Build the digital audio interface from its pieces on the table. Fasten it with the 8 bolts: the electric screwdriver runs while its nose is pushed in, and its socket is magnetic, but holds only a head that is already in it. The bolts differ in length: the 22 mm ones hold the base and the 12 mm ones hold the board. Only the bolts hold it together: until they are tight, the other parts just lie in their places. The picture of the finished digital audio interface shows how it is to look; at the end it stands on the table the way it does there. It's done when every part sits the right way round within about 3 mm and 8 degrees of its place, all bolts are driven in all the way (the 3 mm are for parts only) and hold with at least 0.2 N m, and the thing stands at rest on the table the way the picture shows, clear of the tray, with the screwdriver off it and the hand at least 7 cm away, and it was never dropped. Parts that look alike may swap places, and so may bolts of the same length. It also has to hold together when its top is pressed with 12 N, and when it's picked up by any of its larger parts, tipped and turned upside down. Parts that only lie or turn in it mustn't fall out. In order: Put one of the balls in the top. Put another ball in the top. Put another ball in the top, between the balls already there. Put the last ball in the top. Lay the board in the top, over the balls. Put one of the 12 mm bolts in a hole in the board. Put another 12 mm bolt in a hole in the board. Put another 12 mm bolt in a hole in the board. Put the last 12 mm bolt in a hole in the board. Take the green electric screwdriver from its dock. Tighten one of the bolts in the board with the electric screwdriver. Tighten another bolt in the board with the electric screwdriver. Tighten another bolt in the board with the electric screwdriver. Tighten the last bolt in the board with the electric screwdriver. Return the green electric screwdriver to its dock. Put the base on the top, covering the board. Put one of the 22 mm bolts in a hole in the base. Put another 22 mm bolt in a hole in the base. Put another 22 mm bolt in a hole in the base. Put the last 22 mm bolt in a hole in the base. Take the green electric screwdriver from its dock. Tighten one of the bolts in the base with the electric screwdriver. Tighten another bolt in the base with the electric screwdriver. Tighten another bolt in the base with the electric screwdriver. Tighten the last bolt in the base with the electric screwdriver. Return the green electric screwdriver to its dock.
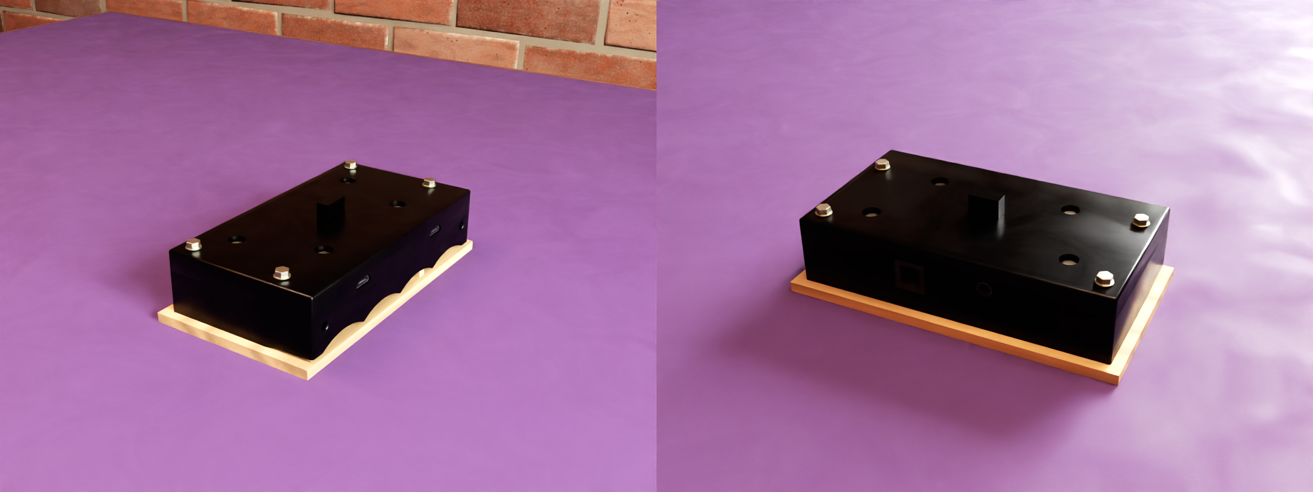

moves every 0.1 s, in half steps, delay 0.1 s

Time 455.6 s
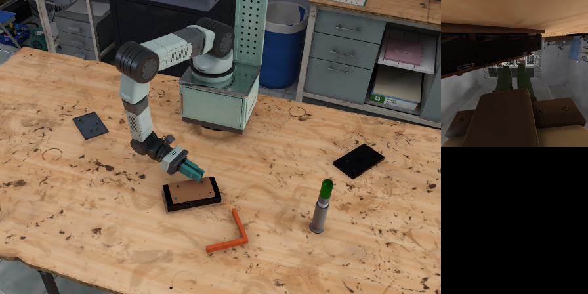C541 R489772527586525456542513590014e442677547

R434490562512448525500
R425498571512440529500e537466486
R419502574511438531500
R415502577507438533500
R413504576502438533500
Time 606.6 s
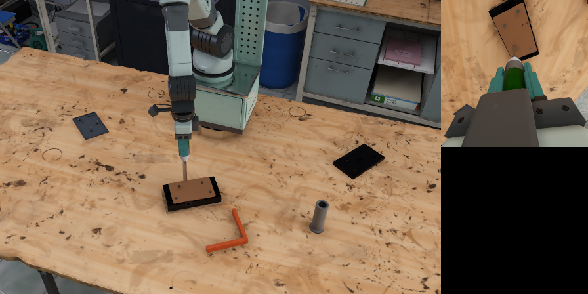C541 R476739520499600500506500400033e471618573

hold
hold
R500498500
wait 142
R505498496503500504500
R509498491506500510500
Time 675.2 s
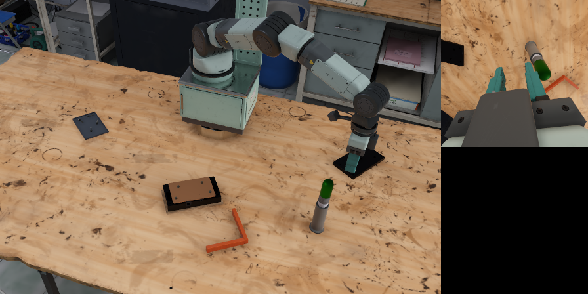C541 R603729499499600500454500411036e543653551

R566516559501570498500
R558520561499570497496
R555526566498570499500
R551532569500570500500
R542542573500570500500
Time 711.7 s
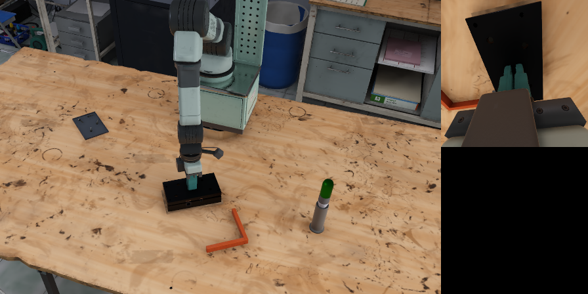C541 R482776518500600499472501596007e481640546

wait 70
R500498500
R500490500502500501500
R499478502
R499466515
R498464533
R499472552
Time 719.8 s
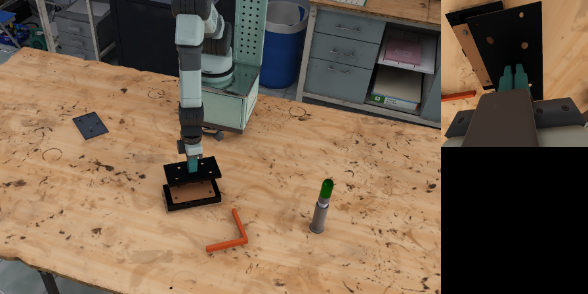C541 R482769531500600500472500596007e483631553

hold
hold
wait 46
R501500498
R501500489499502502500
R500502475
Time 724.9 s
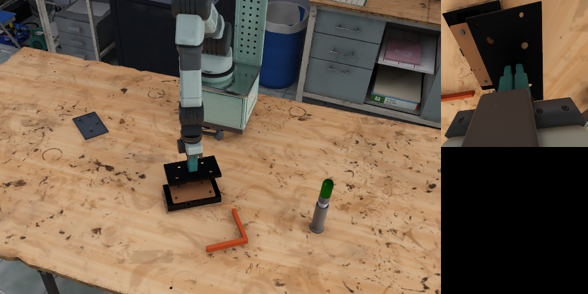C541 R482769531500600500472500596007e483631553

R500506454
R501510439
R502512446499500502500
R500514462
R501518478
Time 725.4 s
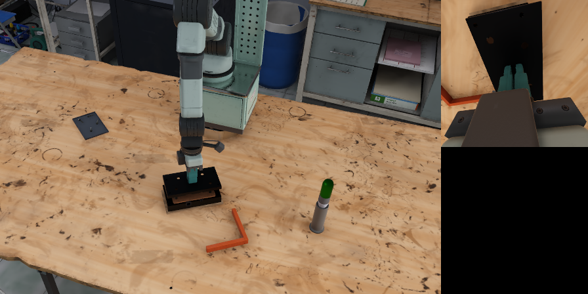C541 R482771519499600500473500596007e484636549

R500518491
R501512498
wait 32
R499498502
hold
hold
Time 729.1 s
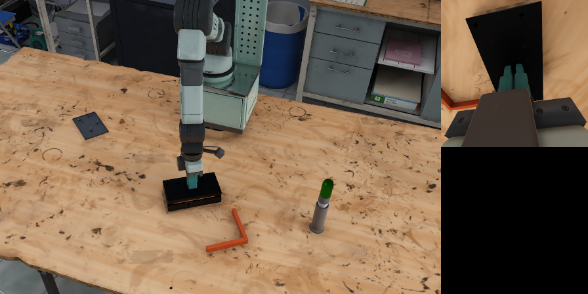C541 R482775518498600499473500596007e484639546

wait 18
R498502499
R498506499
R498510499
R501510498
R500498500
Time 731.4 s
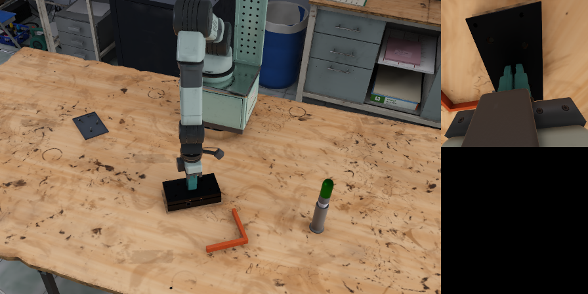C541 R482776517499600499473500596007e484640546

hold
hold
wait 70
R500498500
R500490500
R501478503
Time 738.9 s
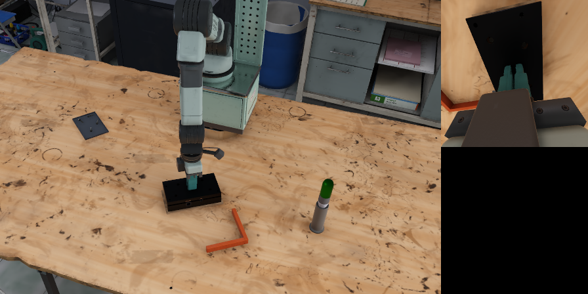C541 R482776518498600499473500596007e484640546

R501468514
R502464530
R501472548
R502486563
R501496553
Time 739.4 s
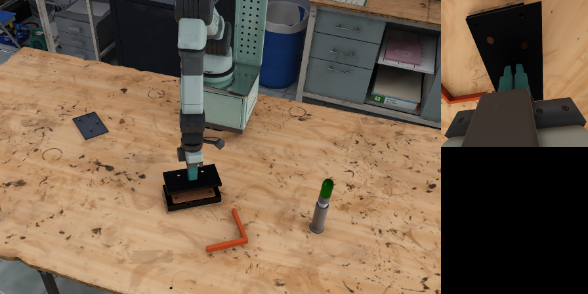C541 R482769524498600499473500596007e485633551

R501502537
R499502515
hold
R500498500
hold
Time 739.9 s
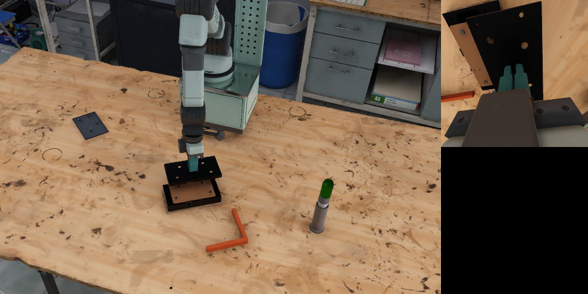C541 R482769532498600499473500596007e485631553

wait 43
R500500496
R499502486
R499504472
R499506452
R499510440
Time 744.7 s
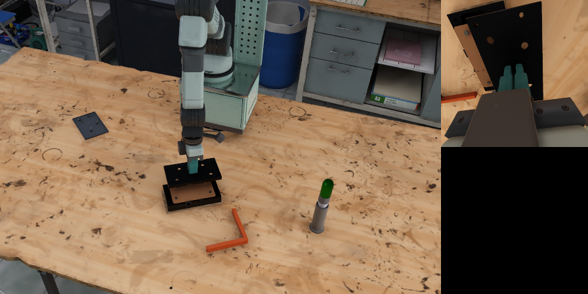C541 R482769529498600499473500596007e485632552

R501514448
R501516464499500502500
R501518482
R499516493
R500508500
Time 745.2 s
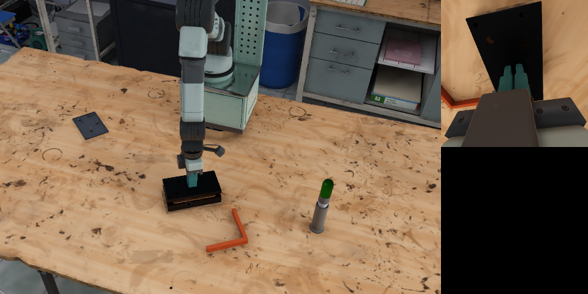C541 R482773518498600499473500596007e485638547

hold
R500498500
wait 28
R500500500
R500504500
R500508500
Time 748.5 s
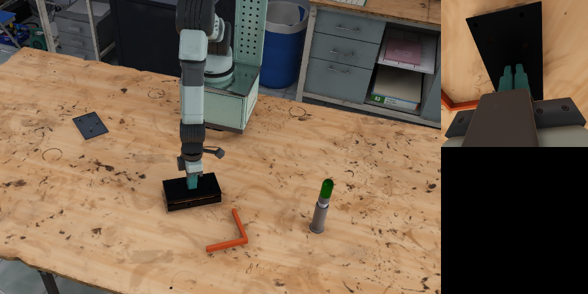C541 R482775517498600499473500596007e485639546

R500510500
R500508500
R500504500
hold
hold
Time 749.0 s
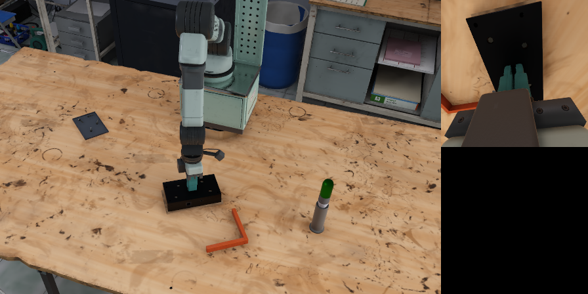C541 R482777517498600499473500596007e485641545

hold
hold
hold
hold
hold
hold
hold
hold
hold
hold
hold
hold
hold
hold
hold
hold
hold
R498502499500500500517
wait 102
R502492501
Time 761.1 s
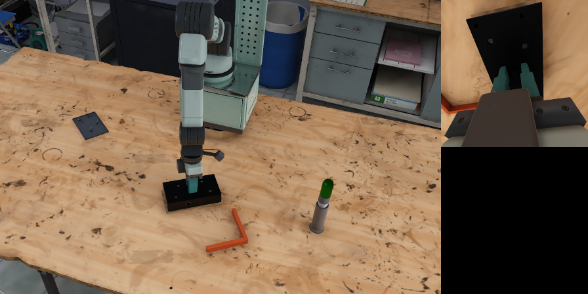C541 R482777517498600499473500596024e485641545

R502480501500500500503
R488470509500504500500
R468466526500514500496
R446472546500524500500
R433482557500530500497
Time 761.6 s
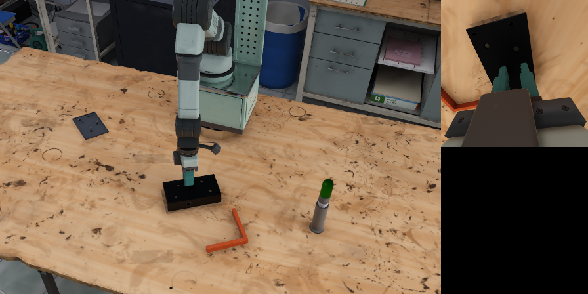C541 R479772520498600499477500597023e483636549

R423486563500534500500
R423486565500534500500
R420486568500534500500
R420490568502534501497
R422494564502534501500
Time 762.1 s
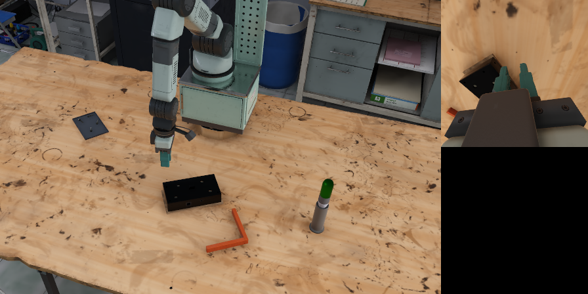C541 R458767538498600500510500599017e470630558

R423496565500534500500
R423496565500534500500
R422498567500534500500
R422500569502534501500
R421504571502534501503
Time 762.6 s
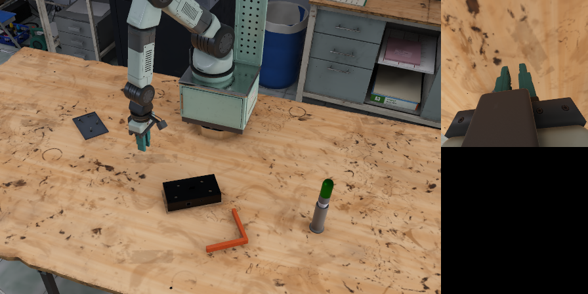C541 R437766556498600501541500591017e455629569

R422506567500534500500e442508553
R424508564500534500500
R425510562501534503495
R425514562501532503500
R421514566500534500500
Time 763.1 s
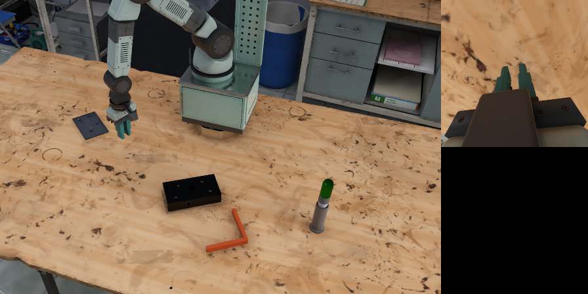C541 R416768573498600502567500574015e440631582

R425516566500534500500e449522556
R422518567500534500500
R422520564500534500500
R424520561502532501500
R424524564502532501500
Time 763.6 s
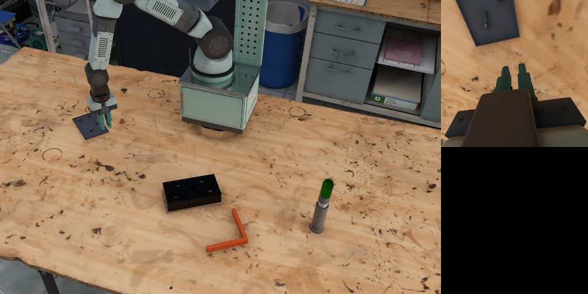C541 R396773590499600502587500550015e427638596

R428524561499532502500
R432522558499530502500
R447518544502522501500
R465514531502516501500
R482508515500508500500
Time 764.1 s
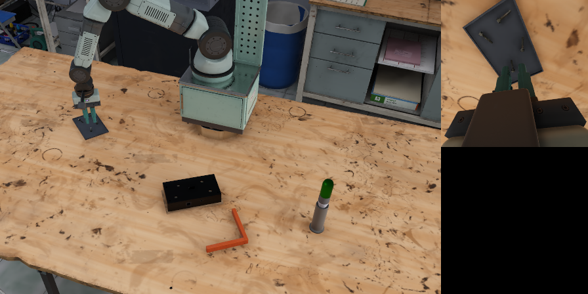C541 R380778604499600503596500528015e418647604

hold
hold
hold
hold
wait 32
R502504492
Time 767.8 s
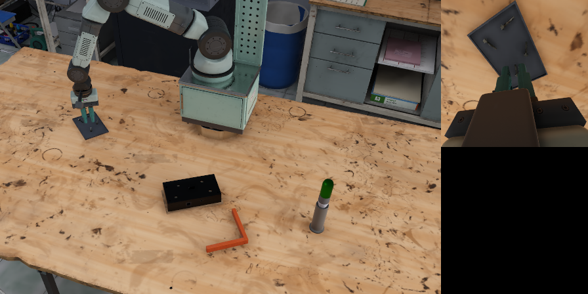C541 R378779606499600503597500525015e417649606

R503506481
R509512466
R510518457
R509526466
R506530481499500502500
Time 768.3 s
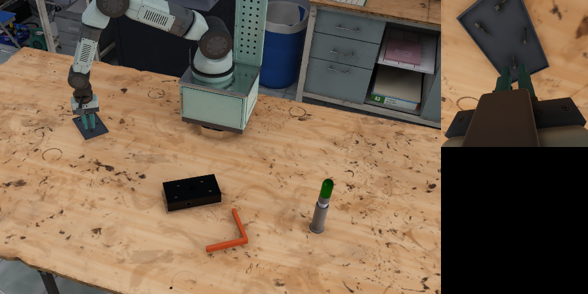C541 R379782599499600503597500525015e417651601

R502526492
R499518497
R500510500
R500504500
R500502500
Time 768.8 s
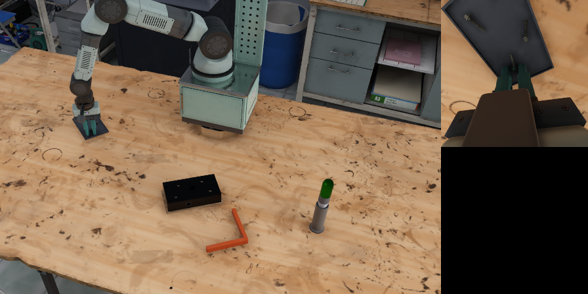C541 R380787597499600503597500525015e415655599

R500500500500500500484
R500500500
hold
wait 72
R500498500
R500488500
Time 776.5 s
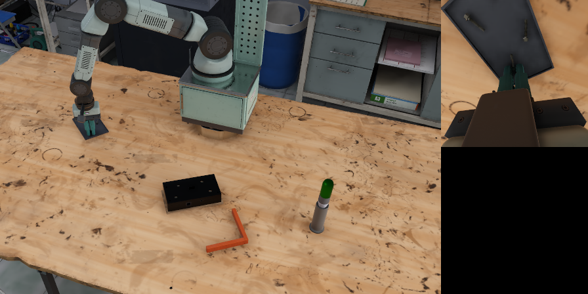C541 R380788597499600503597500525008e415655599

R503478495498498499500
R516470470490490497500
R532468442481482492500
R541472420474474488500
R545478409471470486500
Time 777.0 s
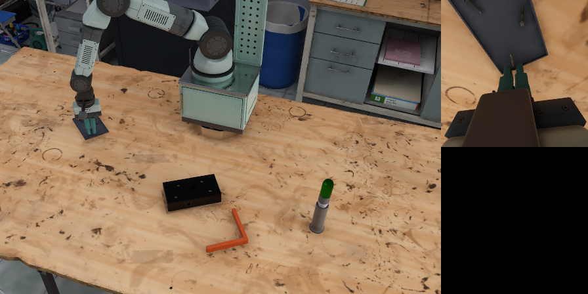C541 R383782591501600496595500531008e417650602

R551480402469470485500e491502545
R553480403470470484500
R560478407469468481500
R561476413470468479500
R567478411471468478500
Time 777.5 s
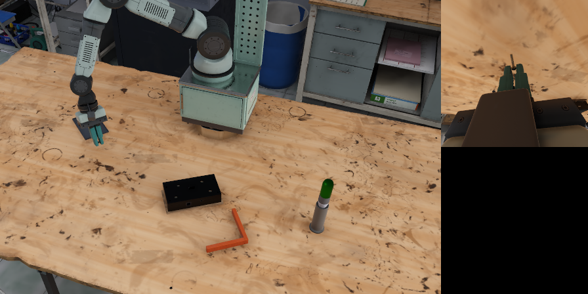C541 R397776567519595474583499556008e416650611

R567482414474468477500
R571484416475468475500e478550499
R573486417476468473500
R573486421477468471500
R573484424480468471500
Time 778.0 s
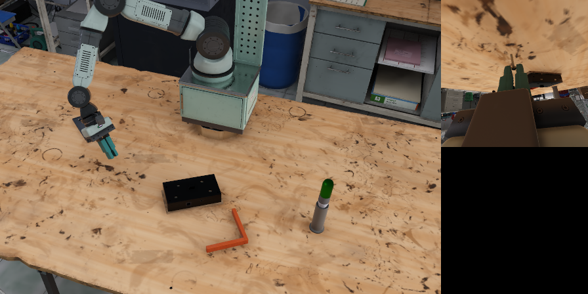C541 R415771544548580463562499578008e411661611

R578484424482468470500
R578488428484468471500
R581490430485468469500e496576441
R581490435486468467500
R583490436489468466500
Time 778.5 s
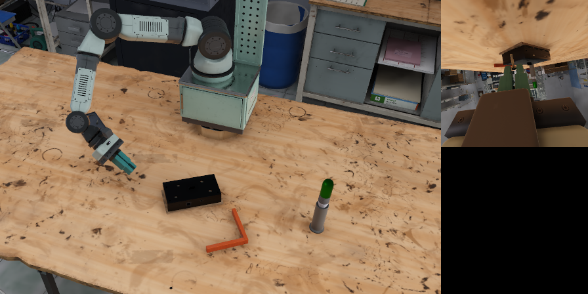C541 R435767525577557470536500593008e408678598

R582490438491468466500
R584492441494468465500
R582494446496470466500
R573498453497472471500
R563502459497476476500
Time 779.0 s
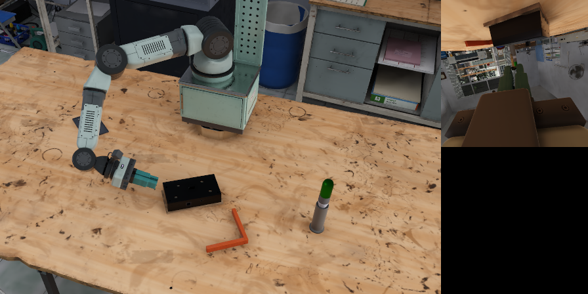C541 R457765509596528493507500600008e415699576

R540510476500486484500
R519518490500494491500
hold
R501504498
hold
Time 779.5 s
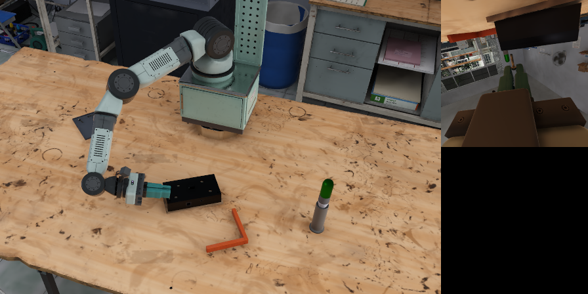C541 R466768503599515505495501600008e425711565

hold
R500500500
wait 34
R502504501
R502510501
R502510501
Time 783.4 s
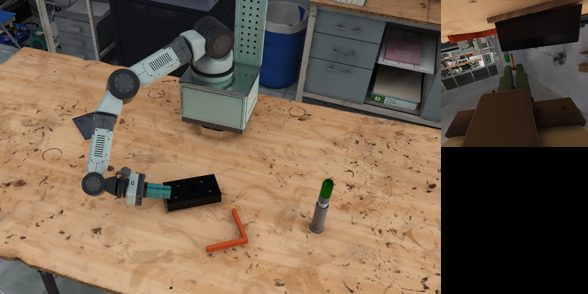C541 R467768503599515504495501600008e425711565

hold
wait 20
R500500500502500501500
Re498504504
hold
hold
